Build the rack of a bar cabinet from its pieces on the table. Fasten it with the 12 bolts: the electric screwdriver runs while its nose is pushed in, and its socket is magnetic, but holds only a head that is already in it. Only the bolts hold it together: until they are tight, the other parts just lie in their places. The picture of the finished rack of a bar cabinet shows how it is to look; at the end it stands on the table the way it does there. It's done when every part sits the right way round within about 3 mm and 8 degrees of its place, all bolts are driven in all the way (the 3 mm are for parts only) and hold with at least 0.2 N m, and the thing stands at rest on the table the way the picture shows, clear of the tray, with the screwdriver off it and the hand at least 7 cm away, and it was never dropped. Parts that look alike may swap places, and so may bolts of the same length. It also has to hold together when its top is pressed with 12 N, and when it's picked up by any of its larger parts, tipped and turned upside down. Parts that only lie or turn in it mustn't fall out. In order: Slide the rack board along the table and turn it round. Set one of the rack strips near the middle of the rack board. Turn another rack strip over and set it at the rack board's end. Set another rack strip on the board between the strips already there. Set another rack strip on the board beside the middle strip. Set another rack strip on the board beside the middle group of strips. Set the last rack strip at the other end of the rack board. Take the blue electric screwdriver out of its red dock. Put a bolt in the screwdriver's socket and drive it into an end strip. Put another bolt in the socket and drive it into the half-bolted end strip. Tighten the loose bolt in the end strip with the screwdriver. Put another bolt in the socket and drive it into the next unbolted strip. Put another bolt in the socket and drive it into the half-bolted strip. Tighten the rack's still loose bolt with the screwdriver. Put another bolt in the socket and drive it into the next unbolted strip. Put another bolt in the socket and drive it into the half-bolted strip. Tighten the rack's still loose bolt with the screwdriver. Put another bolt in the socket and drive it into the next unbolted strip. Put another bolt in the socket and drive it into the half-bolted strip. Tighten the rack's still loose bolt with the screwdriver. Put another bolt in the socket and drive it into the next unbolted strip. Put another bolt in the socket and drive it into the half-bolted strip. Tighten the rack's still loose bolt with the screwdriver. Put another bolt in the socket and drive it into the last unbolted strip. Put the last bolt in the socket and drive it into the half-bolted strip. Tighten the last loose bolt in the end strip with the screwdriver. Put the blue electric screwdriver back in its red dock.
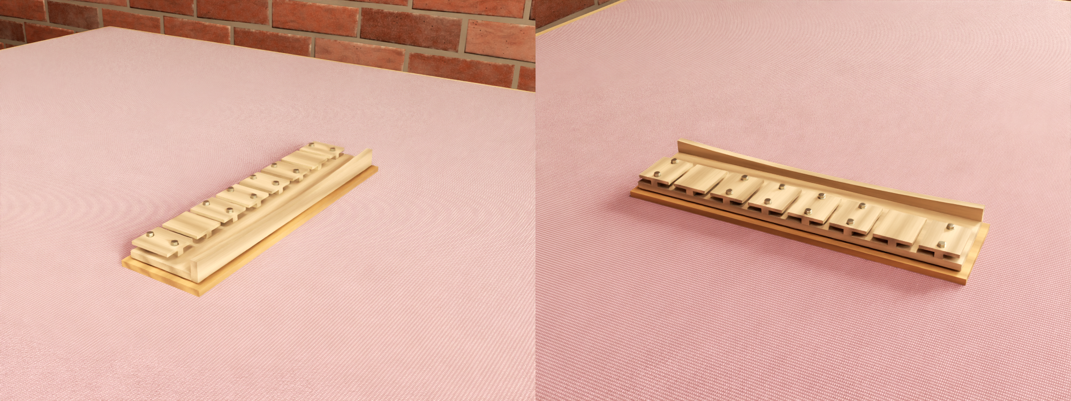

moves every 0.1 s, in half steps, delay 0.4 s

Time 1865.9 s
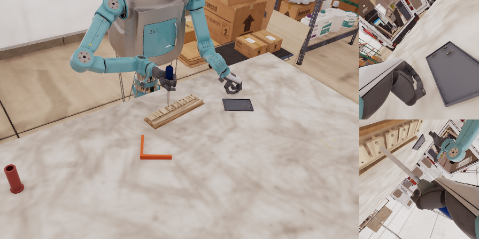C540 R508720572526502404596500526000t537563603i519534573m505533572e407698585 L589762624501600499403501475000t518460606i519447607m507456570e554731690

Rm500511485 L500502500
hold
hold
hold
Rm501511486
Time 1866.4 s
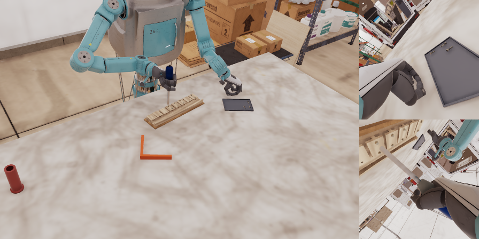C540 R507720572526502404596500526000t537563603i519534573m505533572e407698585 L589765625500600500404500473000t518460606i519447607m507456570e555731689

hold
hold
hold
Rm500511485
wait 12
Rm499511485
hold
hold
hold
Rm500511485
hold
hold
hold
hold
hold
Ri502512482
hold
Rm501511485
hold
hold
hold
hold
hold
Lt500501500i500499500
hold
Rm500511484 Lt500502500i500498500
Lt500503500i500497500
hold
hold
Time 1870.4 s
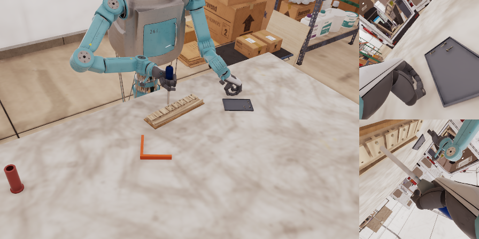C540 R508720572526502404596500526000t537563603i519534573m506533572e407698585 L589765625500600500404500473000t518460606i519447607m507456570e555731689

hold
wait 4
L500496500
Rm499511485 L500490500
L500482500502506501500i499498500m500500501
L500478500503516502500m500500503
